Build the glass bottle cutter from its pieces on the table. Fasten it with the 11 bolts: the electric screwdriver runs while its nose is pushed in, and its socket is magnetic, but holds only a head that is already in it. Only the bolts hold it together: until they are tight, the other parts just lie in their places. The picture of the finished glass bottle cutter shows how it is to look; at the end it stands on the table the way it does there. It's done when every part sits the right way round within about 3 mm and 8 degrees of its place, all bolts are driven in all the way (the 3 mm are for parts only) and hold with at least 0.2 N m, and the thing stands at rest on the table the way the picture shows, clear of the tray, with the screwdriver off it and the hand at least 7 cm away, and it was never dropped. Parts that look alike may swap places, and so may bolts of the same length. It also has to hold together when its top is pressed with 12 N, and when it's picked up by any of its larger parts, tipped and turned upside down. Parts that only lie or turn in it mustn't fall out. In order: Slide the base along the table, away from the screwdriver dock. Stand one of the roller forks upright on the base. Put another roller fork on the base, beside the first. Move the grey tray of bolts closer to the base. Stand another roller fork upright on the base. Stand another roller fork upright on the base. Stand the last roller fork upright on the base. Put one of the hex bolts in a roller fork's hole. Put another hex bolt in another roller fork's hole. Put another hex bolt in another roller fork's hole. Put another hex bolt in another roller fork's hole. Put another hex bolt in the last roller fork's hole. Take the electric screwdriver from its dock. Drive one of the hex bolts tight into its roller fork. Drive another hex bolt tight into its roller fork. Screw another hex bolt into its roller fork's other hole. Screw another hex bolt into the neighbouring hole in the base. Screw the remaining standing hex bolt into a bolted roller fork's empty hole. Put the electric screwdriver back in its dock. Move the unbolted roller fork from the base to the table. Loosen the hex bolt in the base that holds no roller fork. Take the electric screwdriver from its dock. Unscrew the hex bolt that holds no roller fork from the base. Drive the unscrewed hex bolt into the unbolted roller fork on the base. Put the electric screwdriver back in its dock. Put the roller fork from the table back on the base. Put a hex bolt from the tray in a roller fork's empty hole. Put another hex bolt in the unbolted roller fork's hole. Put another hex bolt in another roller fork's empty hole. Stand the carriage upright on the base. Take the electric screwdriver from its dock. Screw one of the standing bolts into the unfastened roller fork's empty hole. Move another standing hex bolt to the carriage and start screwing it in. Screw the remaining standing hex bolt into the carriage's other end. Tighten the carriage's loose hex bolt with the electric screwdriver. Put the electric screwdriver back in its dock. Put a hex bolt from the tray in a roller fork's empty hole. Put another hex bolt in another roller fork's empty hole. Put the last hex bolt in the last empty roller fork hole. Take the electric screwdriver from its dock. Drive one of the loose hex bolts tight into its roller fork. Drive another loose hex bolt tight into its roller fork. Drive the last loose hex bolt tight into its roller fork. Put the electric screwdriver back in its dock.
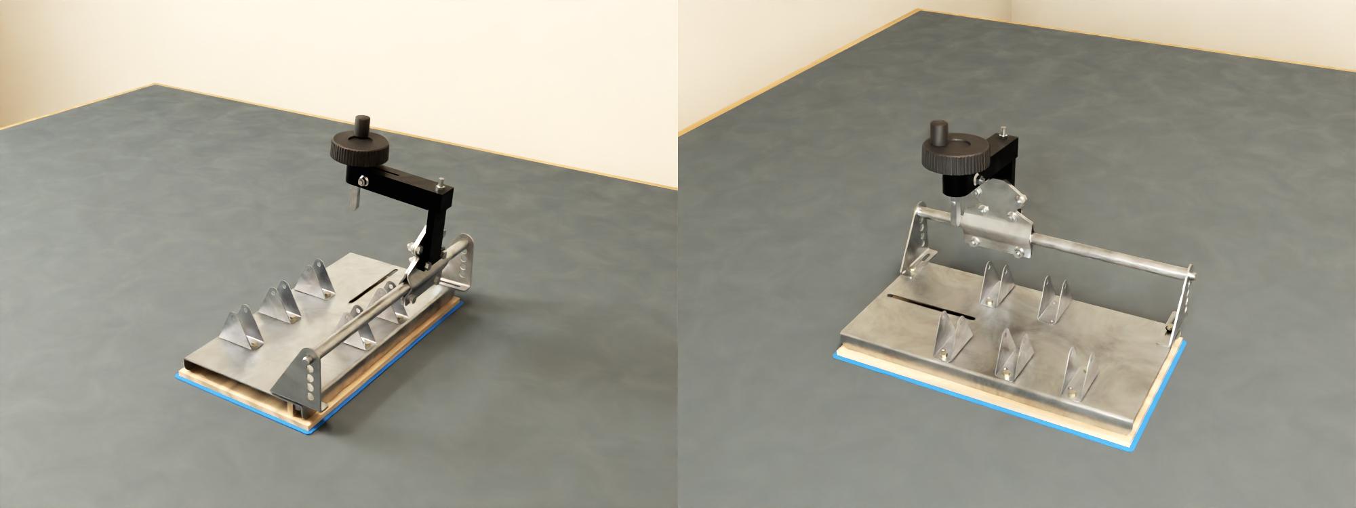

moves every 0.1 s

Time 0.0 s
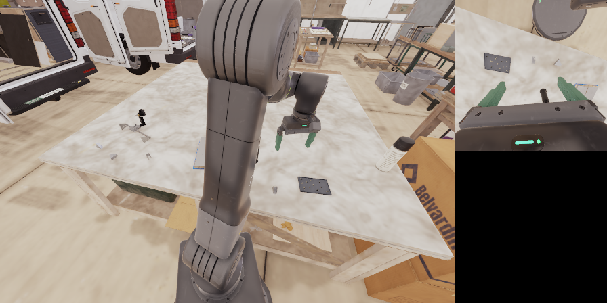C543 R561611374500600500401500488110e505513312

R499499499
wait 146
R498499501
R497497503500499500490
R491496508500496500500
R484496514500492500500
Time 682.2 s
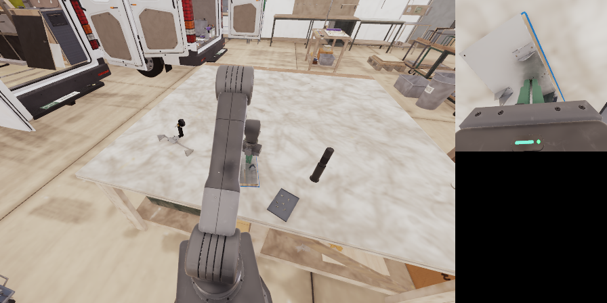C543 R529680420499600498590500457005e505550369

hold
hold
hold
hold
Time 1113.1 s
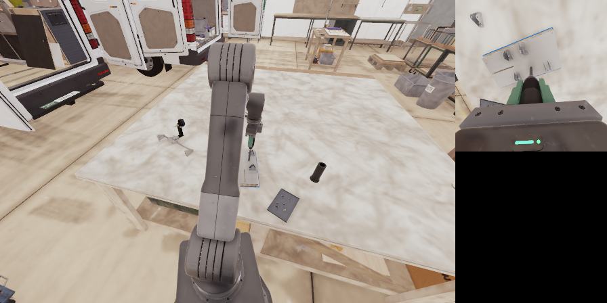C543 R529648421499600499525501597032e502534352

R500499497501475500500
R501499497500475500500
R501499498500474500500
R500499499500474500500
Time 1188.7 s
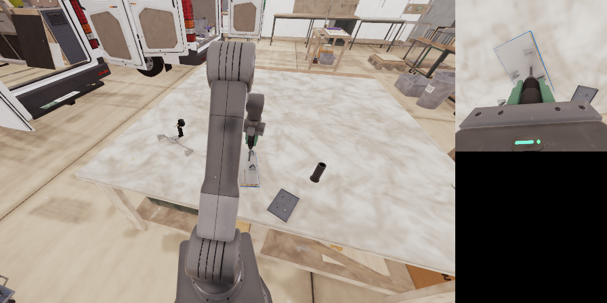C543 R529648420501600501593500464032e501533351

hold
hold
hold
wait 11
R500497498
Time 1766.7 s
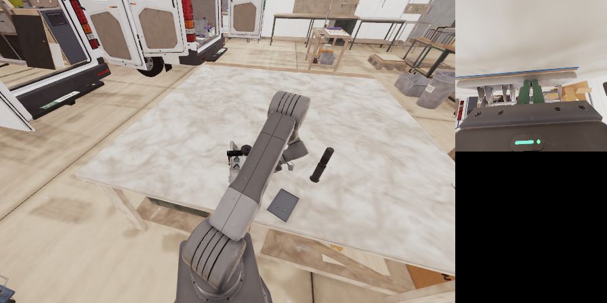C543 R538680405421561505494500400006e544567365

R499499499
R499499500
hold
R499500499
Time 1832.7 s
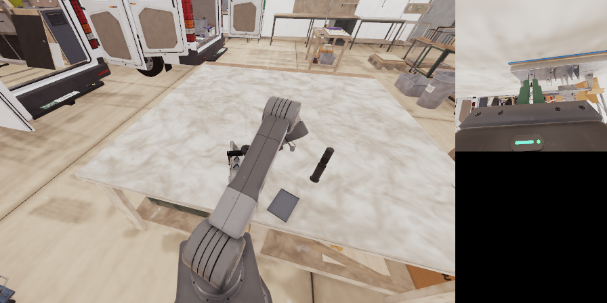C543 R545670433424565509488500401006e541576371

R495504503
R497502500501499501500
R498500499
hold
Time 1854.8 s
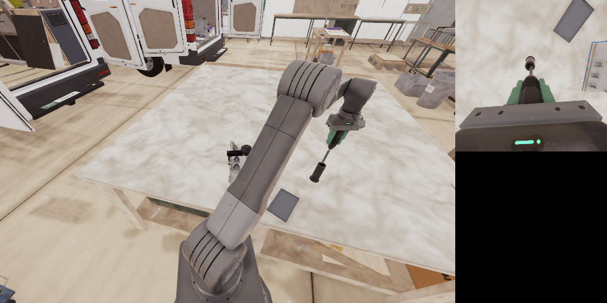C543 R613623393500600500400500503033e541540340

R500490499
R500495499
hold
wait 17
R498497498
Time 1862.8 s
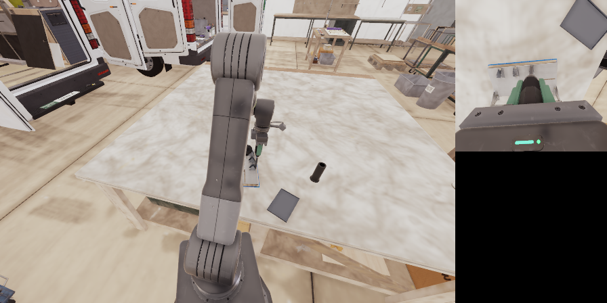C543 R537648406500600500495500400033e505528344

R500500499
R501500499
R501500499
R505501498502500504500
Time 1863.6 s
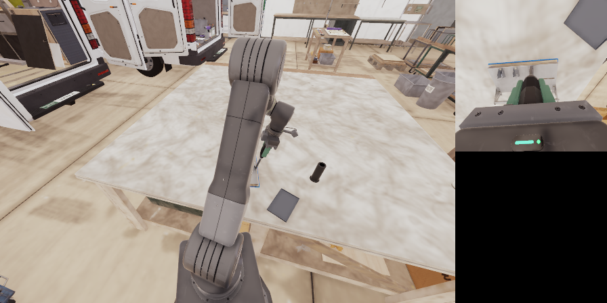C543 R543649404480598504495503400033e514530344

R516505495503500517500
R512504497502500513500
R505502499
hold
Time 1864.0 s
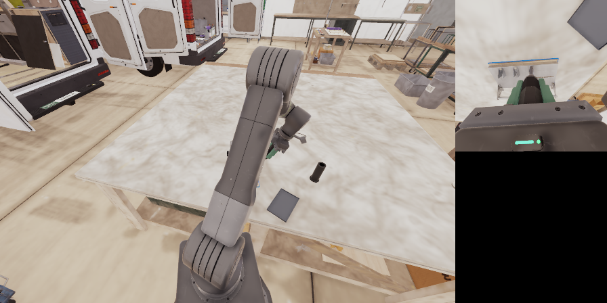C543 R548651403463593507494505400033e523535346

R498500498
R498500497501500500500
R498501497
hold
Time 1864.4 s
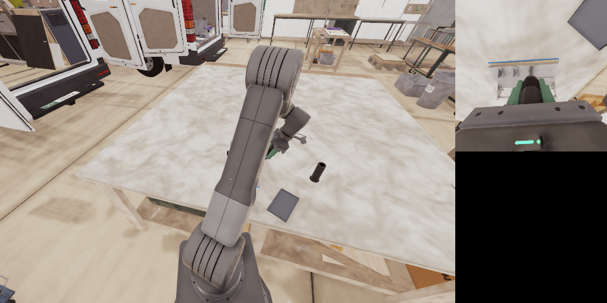C543 R548651403463593509494507400033e523534345

R498500500
R495499501498500497500
R488497502497500490500
R482496503497500484500
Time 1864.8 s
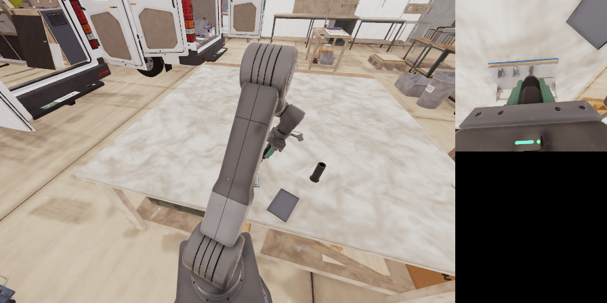C543 R545650404472596506494504400032e520533345

R478496503496499482500
R478497504496500483500
R479498504497500484500
R484499503498500488500
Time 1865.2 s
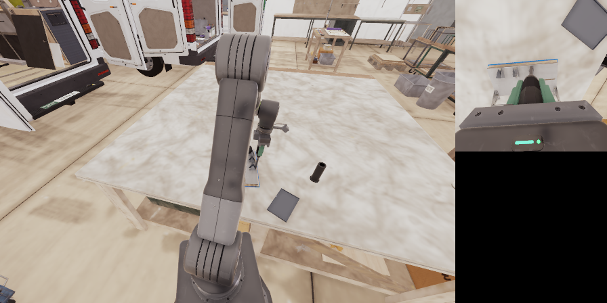C543 R537648406498600500495500400032e507529344

R491500501
hold
hold
hold
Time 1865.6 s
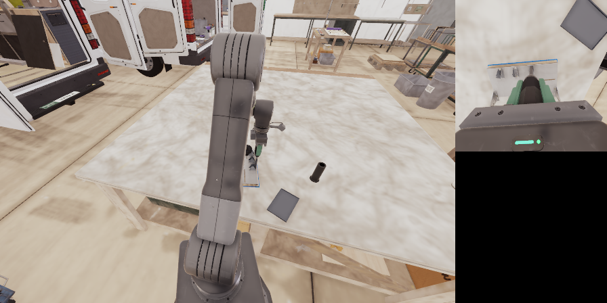C543 R536648406501600500495500400033e505528344

R498501500
hold
hold
hold
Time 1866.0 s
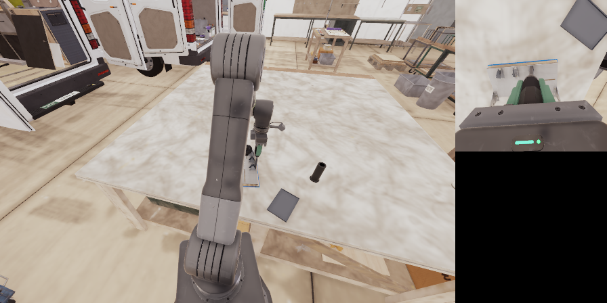C543 R536648406501600499495500400033e505529344

hold
hold
hold
hold
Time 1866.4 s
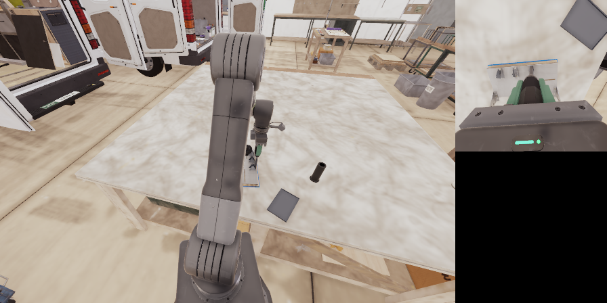C543 R536648406501600499495500400033e505529344

hold
hold
hold
hold
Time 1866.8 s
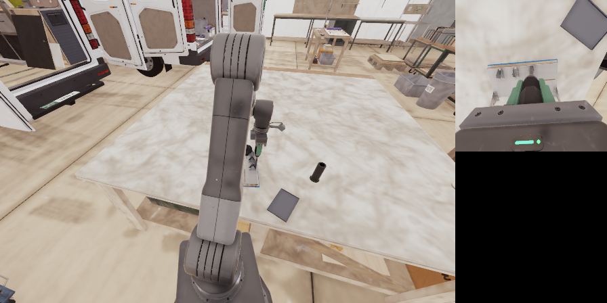C543 R536648406501600499495500400033e505529344

hold
hold
hold
hold
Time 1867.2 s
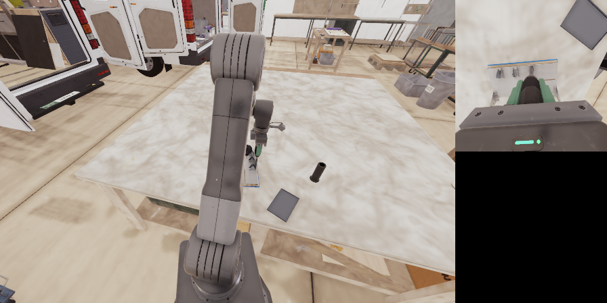C543 R536648406501600499495500400033e505529344

hold
hold
R497500500
hold
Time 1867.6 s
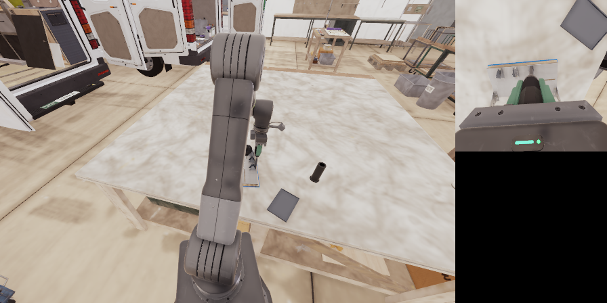C543 R536648406501600499495499400033e504528344

R497500499
R499500499
hold
R500500501
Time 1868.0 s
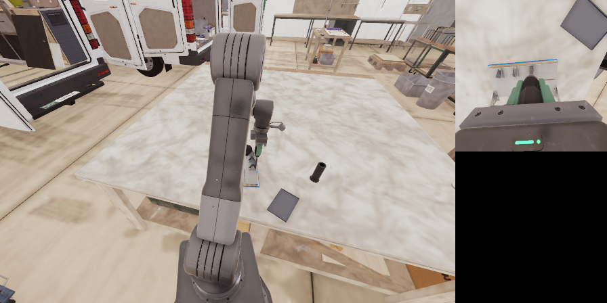C543 R536648406501600500495500400033e505528344

R499500501
R498500501
R497500500
R496501500
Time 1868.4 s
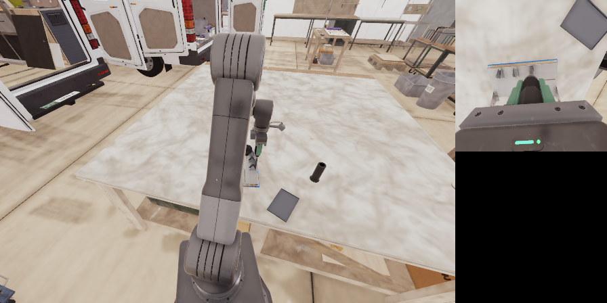C543 R536648406501600499495499400033e504529344

R496501499501500501500
R498502499
R499502500
R499503500
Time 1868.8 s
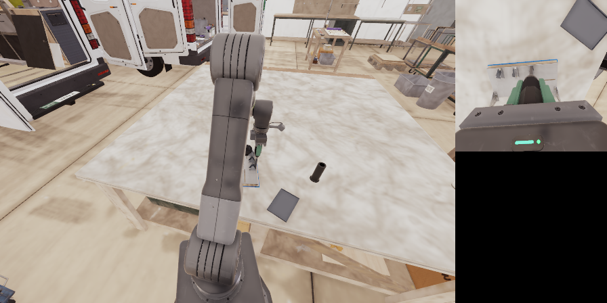C543 R536649406501600499495499400033e504529345

R499504499
hold
hold
R498503500
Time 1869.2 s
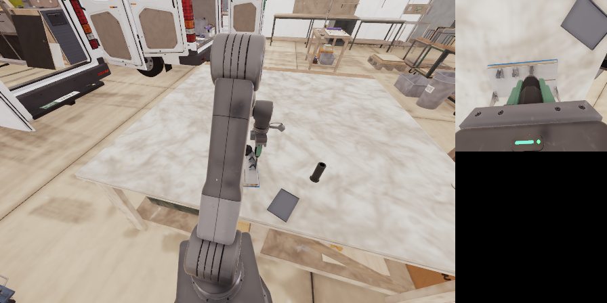C543 R536649406501600500495500400033e505529345

hold
hold
R498503500
hold
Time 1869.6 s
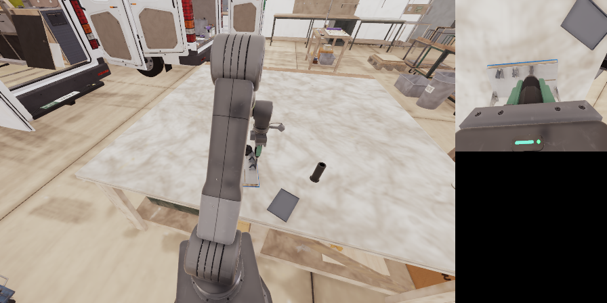C543 R536649406501600499495499400033e505529345

R498502500
R498500500
R498498500
hold
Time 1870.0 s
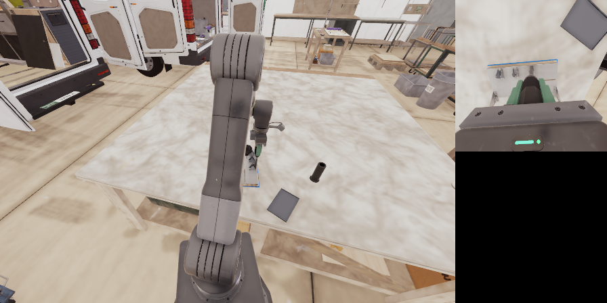C543 R536649406501600499495499400033e504529345

hold
hold
hold
hold
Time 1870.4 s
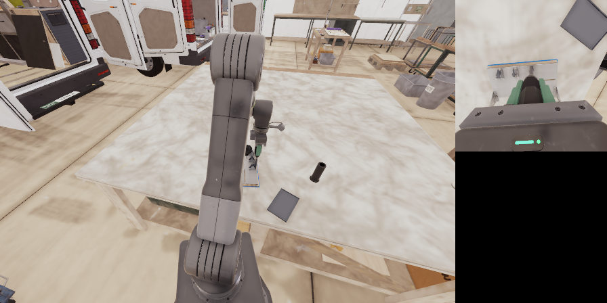C543 R536649406501600499495499400033e504529345

hold
hold
hold
hold
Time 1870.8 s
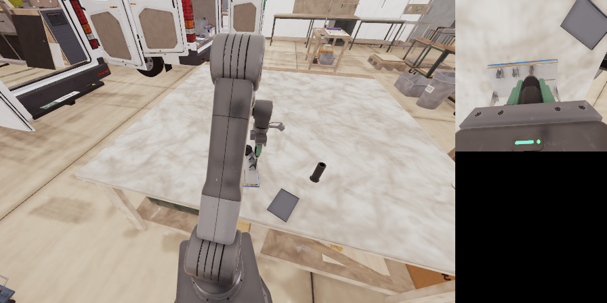C543 R536649406501600499495499400033e504529345

hold
hold
hold
hold
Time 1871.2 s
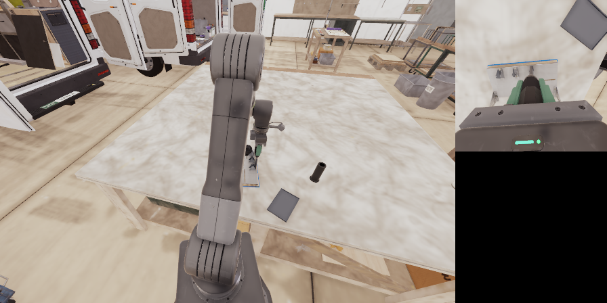C543 R536649406501600499495499400033e504529345

R498502499
R498503499
R498503499
R498504500
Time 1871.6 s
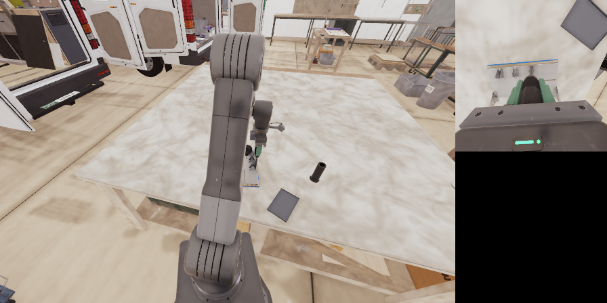C543 R536649406501600500495500400033e504529345

hold
R498503500
hold
R499503499
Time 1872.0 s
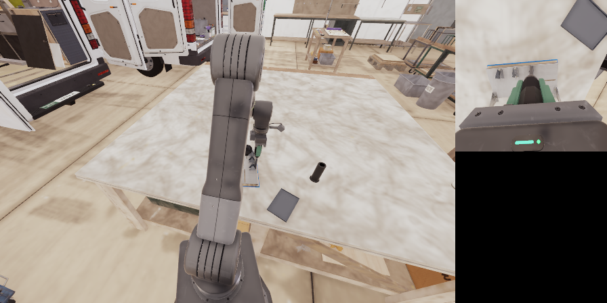C543 R536650406501600499495499400033e504529345

hold
R499503499
hold
R498503499
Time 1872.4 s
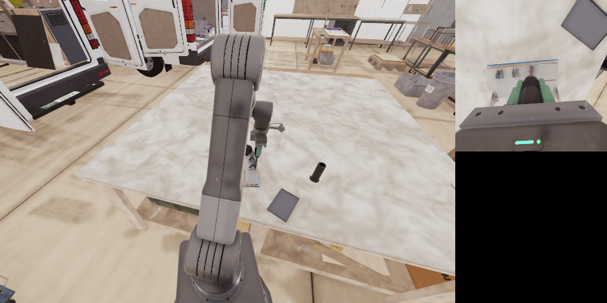C543 R536650406501600500495500400033e505529345

hold
R498503499
hold
hold
